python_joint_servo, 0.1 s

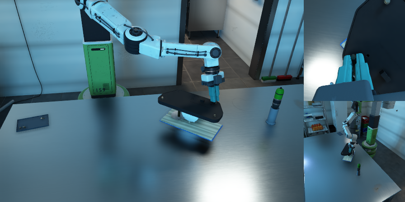R joints -28 70 -80 54 -129 77 -115, 718 550 154, 32 11 -94, 32 -95 0, 8. Torso joints 497. Base. Camera 1736 107 844, -83 12 -55, 14 99 0
arm.servo_j([-0.494, 1.230, -1.396, 0.939, -2.258, 1.352, -2.007])
arm.gripper.move(0.008)
torso.move(0.497)
base.move(0.000, 0.000, 0.000)

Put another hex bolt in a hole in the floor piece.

arm.servo_j([-0.496, 1.228, -1.396, 0.933, -2.259, 1.347, -2.009])
arm.gripper.move(0.007)
